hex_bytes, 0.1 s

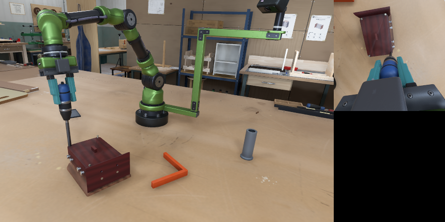R -298 212 636, 15 98 -15, -71 0 -70, 35. Camera 450, 2 35 94, 100 -5 0

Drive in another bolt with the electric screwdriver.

8038007E68047FA7E6B8F
